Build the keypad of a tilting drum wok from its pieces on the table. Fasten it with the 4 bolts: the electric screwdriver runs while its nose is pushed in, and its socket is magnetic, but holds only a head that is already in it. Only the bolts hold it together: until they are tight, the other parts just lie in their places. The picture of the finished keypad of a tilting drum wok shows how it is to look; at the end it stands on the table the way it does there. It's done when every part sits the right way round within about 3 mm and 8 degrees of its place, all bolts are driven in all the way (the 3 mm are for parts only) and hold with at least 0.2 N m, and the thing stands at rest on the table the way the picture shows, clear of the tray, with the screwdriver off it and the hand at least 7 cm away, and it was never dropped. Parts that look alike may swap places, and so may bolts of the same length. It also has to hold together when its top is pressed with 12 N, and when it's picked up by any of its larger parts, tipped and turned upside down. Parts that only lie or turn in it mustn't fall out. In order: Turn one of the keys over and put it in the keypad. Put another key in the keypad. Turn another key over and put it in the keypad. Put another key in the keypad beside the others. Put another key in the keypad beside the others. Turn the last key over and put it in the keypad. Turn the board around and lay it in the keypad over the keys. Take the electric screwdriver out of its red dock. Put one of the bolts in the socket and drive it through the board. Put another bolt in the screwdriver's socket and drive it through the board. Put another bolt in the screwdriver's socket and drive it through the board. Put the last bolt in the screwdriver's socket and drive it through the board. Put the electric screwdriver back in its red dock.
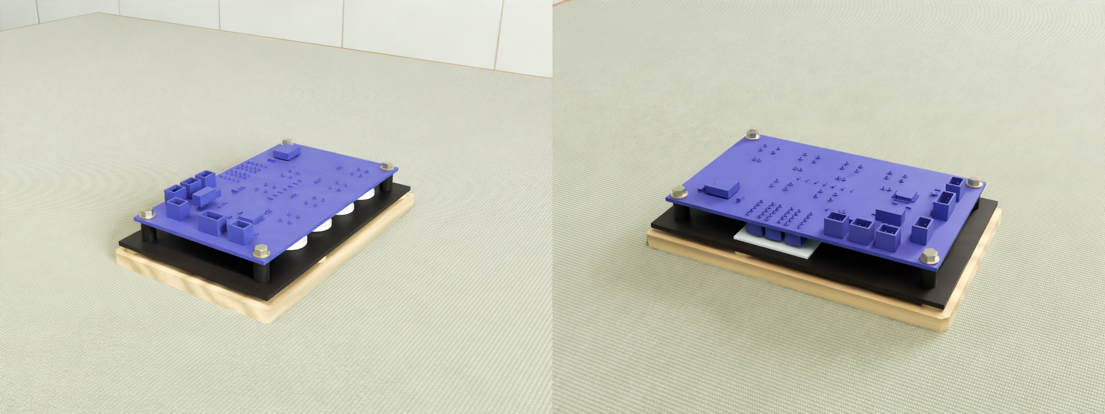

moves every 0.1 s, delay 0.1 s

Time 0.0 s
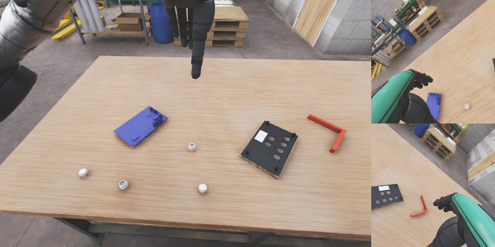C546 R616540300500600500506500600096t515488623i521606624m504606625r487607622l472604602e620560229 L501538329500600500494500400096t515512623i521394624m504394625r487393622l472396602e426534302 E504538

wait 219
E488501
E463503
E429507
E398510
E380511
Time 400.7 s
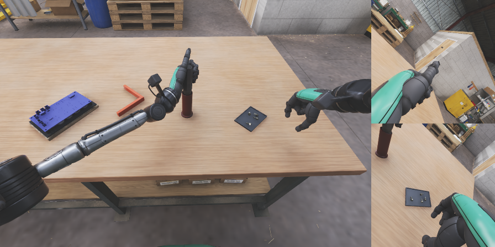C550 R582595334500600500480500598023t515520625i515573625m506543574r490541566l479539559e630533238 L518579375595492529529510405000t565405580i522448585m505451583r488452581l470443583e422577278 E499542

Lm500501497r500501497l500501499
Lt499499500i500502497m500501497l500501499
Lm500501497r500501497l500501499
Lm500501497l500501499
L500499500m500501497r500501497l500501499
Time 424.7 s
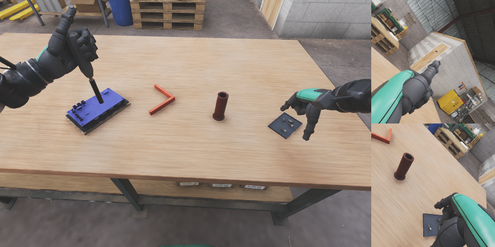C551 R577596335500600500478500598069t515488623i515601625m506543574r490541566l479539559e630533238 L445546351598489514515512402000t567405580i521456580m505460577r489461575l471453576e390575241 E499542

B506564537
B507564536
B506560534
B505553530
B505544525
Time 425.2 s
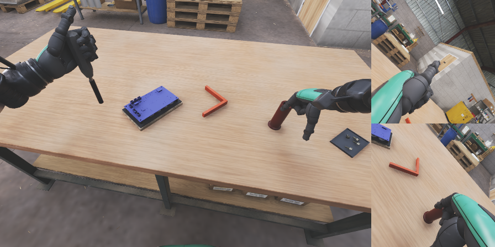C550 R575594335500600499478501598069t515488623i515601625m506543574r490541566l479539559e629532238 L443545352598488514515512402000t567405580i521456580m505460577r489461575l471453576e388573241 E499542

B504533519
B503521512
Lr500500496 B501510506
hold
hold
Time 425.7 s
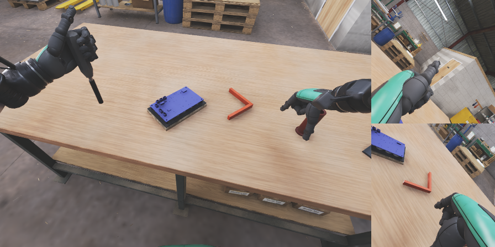C550 R580595333500600500481501598069t515488623i515602625m506543574r490541566l479539559e629534237 L449546353599488511513512402000t567405580i521456580m505460577r489461575l471453576e389575243 E499542

Lm500500495
hold
hold
Li500501496
Ll500501499
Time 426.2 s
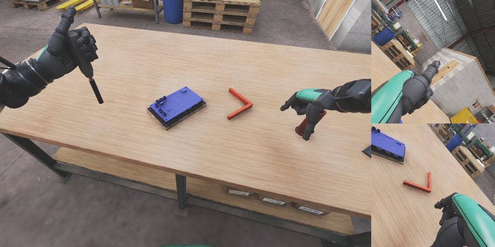C550 R583594333500600500480500598069t515488623i515602625m506543574r490541566l479539559e631532237 L452545352599488512513512402000t567405580i521456580m505460576r489461574l471453576e391573242 E499542

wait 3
Ll500501498
hold
hold
Lr500500496
hold
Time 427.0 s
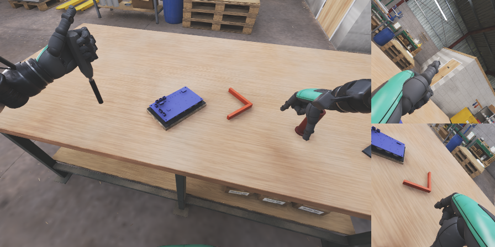C550 R583594333500600500480500598070t515488623i515602625m506543574r490541566l479539559e631532237 L452545352599489512513512402000t567405580i521456579m505460576r489461574l471454576e391573242 E499542

hold
hold
hold
E495500
E473500
E442500
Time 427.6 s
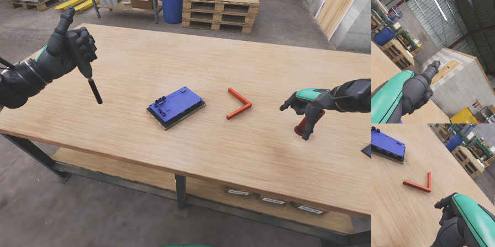C550 R583594334500600500480500598070t515488623i515602625m506543574r490541566l479539559e631532238 L451545352599489512513512402000t567405580i521456579m505460576r489462574l471454576e391573242 E498542

E414500
E403500
E416500
E445500
hold
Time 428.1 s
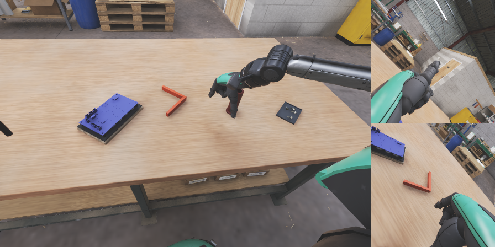C549 R536592353500600500446500584070t515488623i515602625m506543574r490541566l479539559e616530282 L406543323587489547548512413000t567405580i521456579m505460576r489462574l471454576e391572198 E474542

hold
hold
hold
hold
hold
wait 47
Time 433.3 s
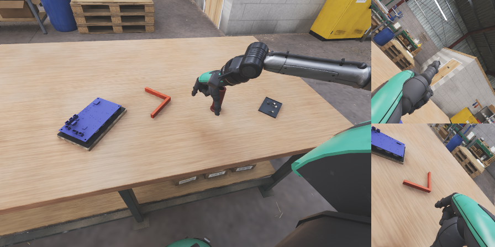C549 R526596359500600500436500577071t515488623i515604624m506543574r490541566l479539559e613534297 L401547313581489557558512419000t567405580i521456579m505460576r489462574l471454576e399575188 E471542

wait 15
Rt500506502i500498501
R501500500t500513502i500493501
Rt500515500i500488501
R504501501500502500500t500513497i500487497
R507502501500503500500t500509492i500489492
R510503502500504500500t501511485i500489485
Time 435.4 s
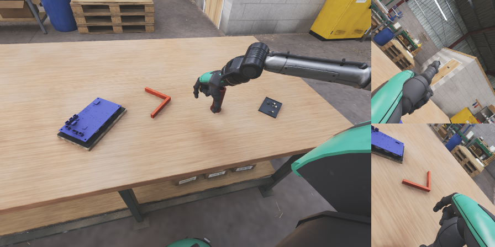C549 R527596359500600500438500578046t515505623i515589624m506543574r490541566l479539559e613534296 L401547313581489557558512419000t567405580i521456579m505460576r489462574l471454576e399575188 E471542

R512503503500504500500t501510486i501489485
R513503503500505500500t501511490i501490490
R513504503500505500500t501512495i501490496
R512504503500505500500t501515498i501490499
R513502504500506500500t501510499i501488500
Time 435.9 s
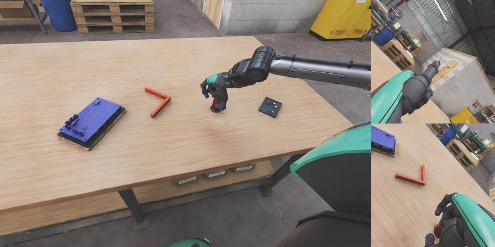C549 R533598361500600500444500583020t517522607i517572608m506543574r490541566l479539559e615532294 L401547313581489557558512419000t567405580i521456579m505460576r489462574l471454576e399575188 E471542

R512501504500505500500i501490500
R511502504500505500500i501495500
R512503504500505500500t500504500i500497500
R514503504500506500500t500498500i501498499
R519504505500508500500t500502498i501491497m500500498r500500498l500500499
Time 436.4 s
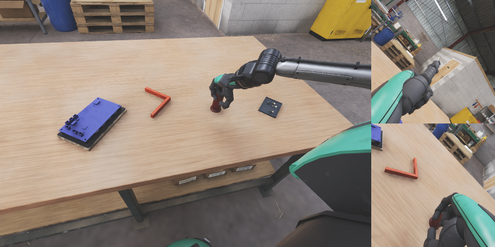C549 R539600363500600499453500588005t517532606i518561608m506543574r490541566l479539559e616530292 L401547313581489557558512419000t567405580i521456579m505460576r489462574l471454576e399575188 E471542

R525506507499511500500t501508495i502487493m500500497r500500497l500500497
R533508509499514500500t501512494i502487493m500500497
R540511511499517500500t500498502i499506503m500500502r500500502l500500502
R545512512499519501500t500497504m500500502r500500502l500500502
R546512514499519501500m500500502
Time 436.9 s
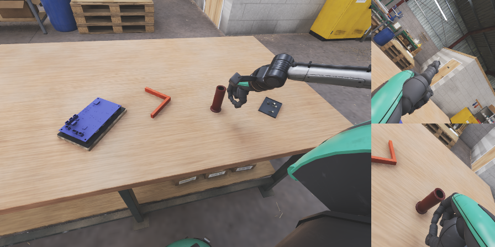C549 R555604368499600498475502597000t518536604i519553605m506543573r490541565l479539558e618527288 L401547313581489557558512419000t567405580i521456579m505460576r489462574l471454576e399575188 E471542

R546511515498519500500r500500501l500500501
R546511515498519500500
R547511515498520500500
R547511515498520499500
R547512515498519499500
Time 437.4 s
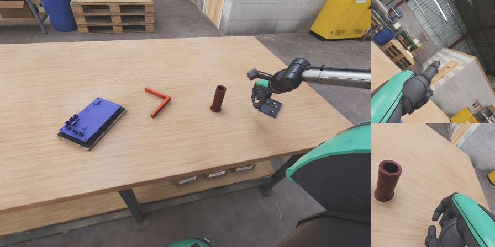C549 R579610376497600495511505599002t518534607i518560608m506543574r490541566l479539560e619525287 L401547313581489557558512419000t567405580i521456579m505460576r489462574l471454576e399575188 E471542

R547513515498519500500
R545513514498518500500
R540513512497517499500
R531515508498513499500
R520517505499509499500
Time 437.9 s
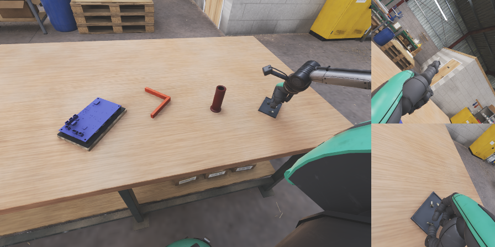C549 R602617383495599491542510590002t518534607i518560608m506543574r490541566l479539560e617529291 L401547313581489557558512419000t567405580i521456579m505460576r489462574l471454576e399575188 E471542

R511516502
R505513500500502500500
R502507499
R501503500
hold
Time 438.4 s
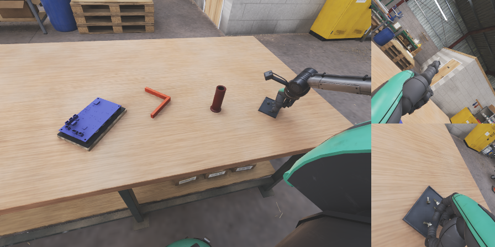C549 R606624384495599491547511587002t518534607i518560608m506543574r490541566l479539560e616533293 L401547313581489557558512419000t567405580i521456579m505460576r489462574l471454576e399575188 E471542

hold
hold
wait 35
R499501500500498500500
R498502500500496500500
R497505501500495500500
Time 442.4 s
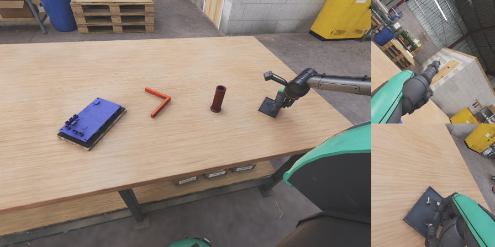C549 R606624384495599491546511588002t518534607i518560608m506543574r490541566l479539560e616533293 L401547313581489557558512419000t567405580i521456579m505460576r489462574l471454576e399575188 E471542

R497508501500494500500
R498510501500495500500
R500509500
R500506500
R500503499
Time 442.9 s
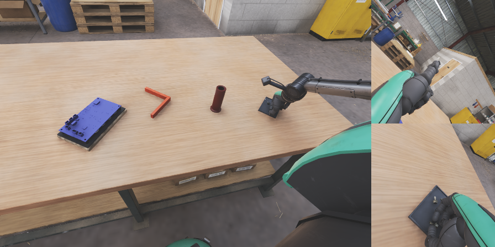C549 R605629385496599490539511591002t518534607i518560608m506543574r490541566l479539560e615535295 L401547313581489557558512419000t567405580i521456579m505460576r489462574l471454576e399575188 E471542

hold
hold
R501501500
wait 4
Ri499501501
hold
hold
R500501500
R500502500t500503499i500498500r500500499l500500499
Rt500506497i501495498m500500498r500500497l500500497
Rt500509495i501493496m500500497l501500497
Rt500507496i501494497m500500497r500500497
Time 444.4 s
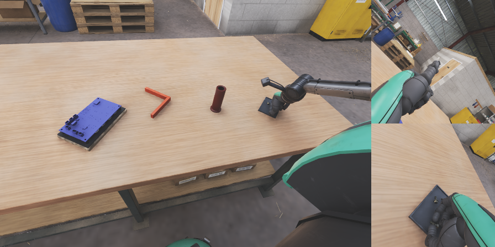C549 R605629385496599490539511591000t518537606i519557607m506543573r490541565l478539559e615535295 L401547313581488557558512419000t567405580i521456579m505460576r489462574l471454576e399575188 E471542

Rt500502500i500498500m500500497r500500497l501501498
R500501499t500503499i500497499m500500497l500500498
Rt501507496i501493496m500500497r500500497l500500498
Rt501511494i502489494m500500497l500500498
R500502500m500500497r500501497l500501498
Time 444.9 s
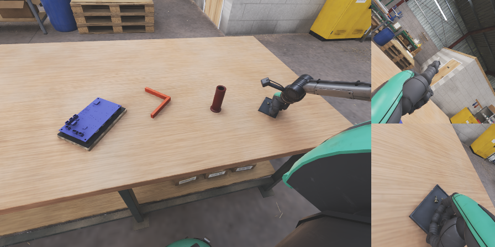C549 R605629385496599490539510591000t518540604i519555606m507543568r490541561l479540555e615535295 L401547313581488557558512419000t567405580i521456579m505460576r489462574l471454576e399575188 E471542

Rt502512493i503488493m500500497l500501498
Ri501488493r500501497l500501498
Rt502513493i501487493m500501498l500501498
Rr500501498
hold
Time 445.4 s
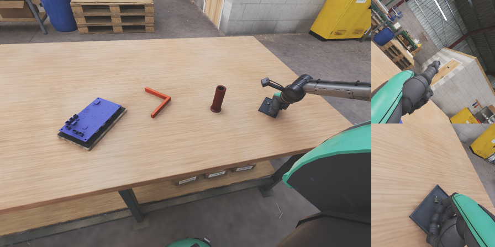C549 R605629385496599491539510591000t518540605i519554606m507543564r490542557l478541552e615536295 L401547313581488557558512419000t567405580i521456579m505460576r489462574l471454576e399575188 E471542

Ri502488492m500501499r500501499
hold
hold
hold
hold
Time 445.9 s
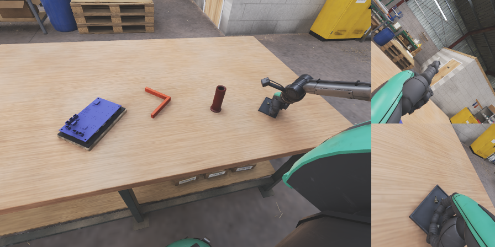C549 R605629385496599491539510591000t517540605i519554607m507545563r490543556l478542551e615536295 L401547313581488557558512419000t567405580i521456579m505460576r489462574l471454576e399575188 E471542

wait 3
R501502499
R501500499
R501496500
R501491500
R500487500
R499488500
R499491500
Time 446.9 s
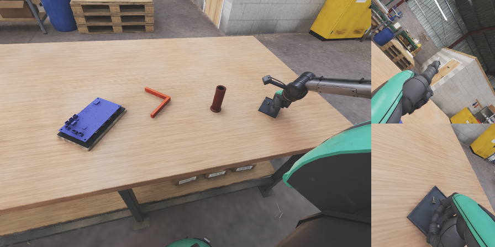C549 R605626384496599490539511591000t517540605i519554607m507545563r490543556l478542551e615534294 L401547313581489557558512419000t567405580i521456579m505460576r489462574l471454576e399575188 E471542

Rt503513492
hold
hold
hold
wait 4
R501499500
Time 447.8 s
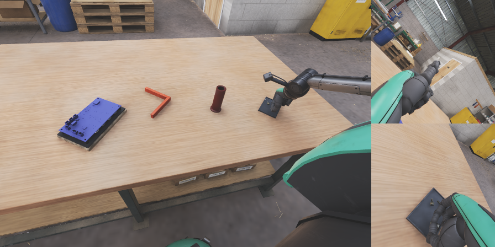C549 R605624385496599490539511591000t518540605i519554607m507545563r490543556l478542551e616533293 L401547313581489557558512419000t567405580i521456579m505460576r489462574l471454576e399575188 E471542

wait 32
Ri503487491
hold
hold
hold
hold
hold
hold
hold
hold
hold
hold
hold
E509500
E527500
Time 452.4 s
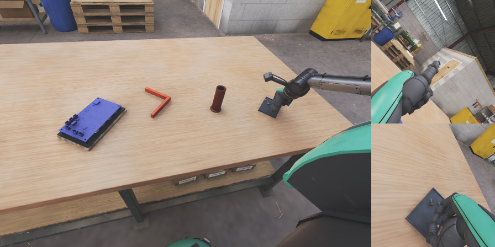C549 R605624385496599490539511591000t518540605i519554607m507545563r490543556l478542551e616533293 L401547313581489557558512419000t567405580i521456579m505460576r489462574l471454576e399575188 E471542

Rt503513493 E544500
E546500
hold
hold
hold
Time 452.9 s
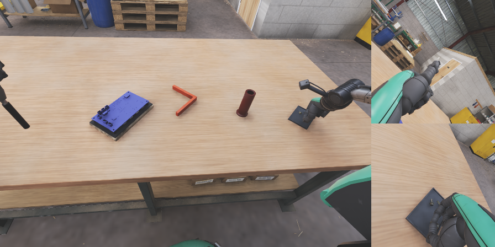C549 R624626365494599491554511584000t518540606i519554607m507545563r490543556l478542551e620534273 L411548328590489543544512411000t567405580i521456579m505460576r489462574l471454576e389577205 E481542

hold
hold
hold
hold
hold
hold
hold
hold
hold
Rt502513493
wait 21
Ri503487490
hold
hold
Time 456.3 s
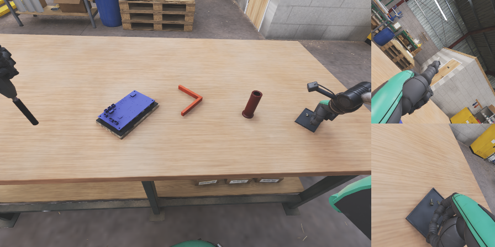C550 R629625361494599491557511582000t518540606i519554607m507545563r490543556l478542551e621534269 L414548331591489540541512410000t567405580i521456579m505460576r489462574l471454576e388576209 E482542

hold
hold
hold
hold
hold
hold
hold
hold
hold
hold
hold
hold
hold
hold
hold
hold
hold
hold
hold
hold
hold
hold
hold
hold
hold
hold
Rt501512493
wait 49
R500498499
R500496499
R499493500
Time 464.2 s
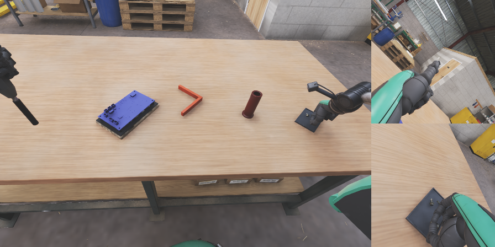C550 R629625361494599491557511582000t518540606i519554607m507545563r490543556l478542551e621534269 L414548331591489540541512410000t567405580i521456579m505460576r489462574l471454576e388576209 E482542

R498491500501499499500
R497489500
R495488500502498499500
R492487499503497498500
R489488499505496497500
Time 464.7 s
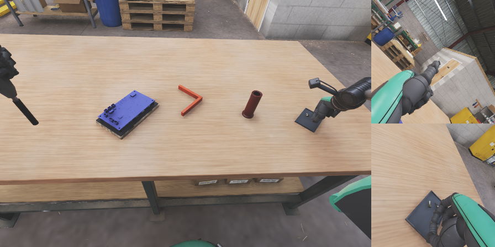C550 R628621361495600493555509583000t518540606i519554607m507545563r490543556l478542551e622532267 L414548331591489540541512410000t567405580i521456579m505460576r489462574l471454576e388576209 E482542

R486488499506496496500
R483491497507495495500
R482493496508494494500
R481496496509493494500
R480496496509492494500
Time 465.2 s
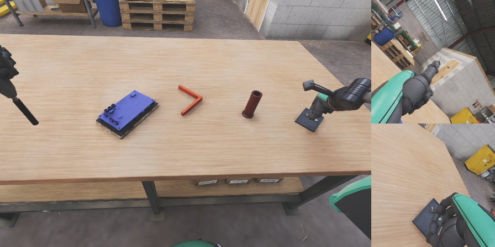C550 R620615360504600504548494587000t518540606i519554607m507545563r490543556l478542551e623527263 L414548331591488540541512410000t567405580i521456579m505460576r489462574l471454576e388577209 E482542

R480497497509492494500
R480497497509493494500
R480497497509493494500
R480497498509493494500
R479497498509492493500
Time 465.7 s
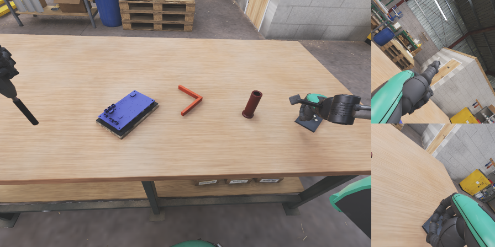C550 R610613359513597522534475590000t518540606i519554607m507545563r490543556l478542551e623526261 L414548331591488540541512410000t567405580i521456579m505460576r489462574l471454576e388577209 E482542

R478497496509492493500
R476496496508493493500
R475496496507493493500
R474496497507492492500
R473496497507492491500
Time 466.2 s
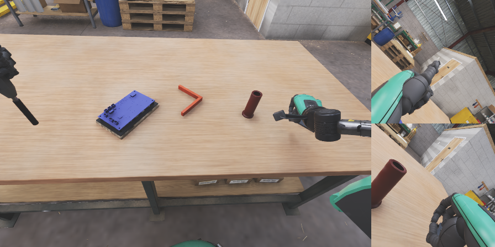C550 R598611358521590538518458589000t518540606i519554607m507545563r490543556l478542551e623527262 L414548331591489540541512410000t567405580i521456579m505460576r489462574l471454576e388576209 E482542

R473496497506493491500
R473496497505493491500
R474496498505493490500
R474496499505493490500
R474496498505493490500
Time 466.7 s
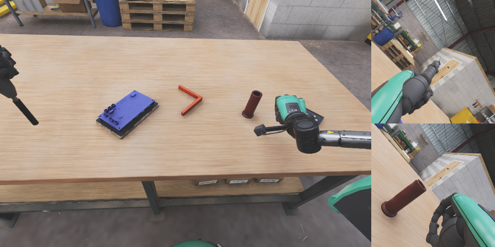C550 R585609357530581551498447585000t518540606i519554607m507545563r490543556l478542551e622532266 L414548331591489540541512410000t567405580i521456579m505460576r489462574l471454576e388576209 E482542

R474496497505493490500
R474495496505492490500
R473495497505492490500
R473495498505493490500
R472496498505493490500
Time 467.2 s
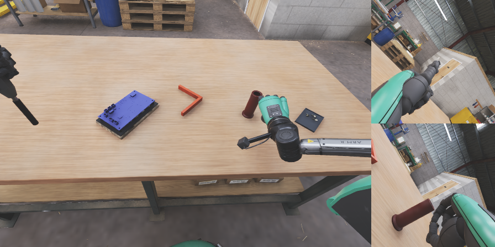C550 R571606357536570562477442578000t518540606i519554607m507545563r490543556l478542551e620538271 L414548331591489540541512410000t567405580i521456579m505460576r489462574l471454576e388576209 E482542

R471497498505493490500
R471497498505493490500
R471496498504493489500
R471495498503494489500
R471494498503495489500e489513514 L501499500
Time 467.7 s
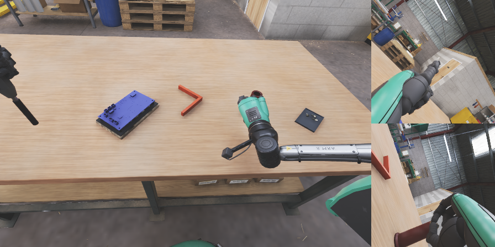C550 R556604356539557572456442569000t518540606i519554607m507545563r490543556l478542551e617547276 L414548331591489540541512410000t567405580i521456579m505460576r489462574l471454576e388576209 E482542

R472494498503495488500 L502498500
R472495498503495488500 L505498501
R472496497502495488500 L509497503500500500500
R471495498502496488500 L514495506499500499500
R471496498502496488500 L520492509
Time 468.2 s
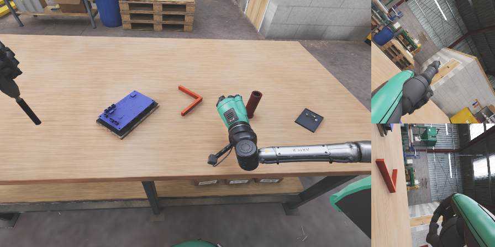C550 R541601355544544579439450562000t518540606i519554607m507545563r490543556l478542551e610554283 L416548332591488540541512410000t567405580i521456579m505460576r489462574l471454576e388577209 E482542

R471496498503496488500 L527492512499499499500
R471495498502496487500 L534491515499499498500
R471494497502496487500 L540490519498499498500
R471494496502496488500e481510514 L544487522498499498500
R470495496502496488500 L546486523498499498500
